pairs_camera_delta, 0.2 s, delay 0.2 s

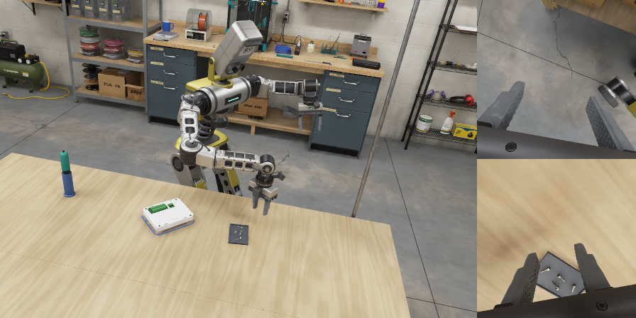R 88 200 1583, -9 86 50, 72 40 -56, 45. L 344 -147 1890, 5 93 36, -100 3 7, 77. Base. Camera 1036, 9 -87 -49

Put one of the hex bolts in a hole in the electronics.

R: position x=+2 y=-1 z=+0 rotation rx=+0.1 ry=-0.1 rz=+0.1 | L: position x=+0 y=-2 z=+3 rotation rx=+0.1 ry=+0.0 rz=+0.0 | base forward=+0 left=+1 turn_left=-11.8
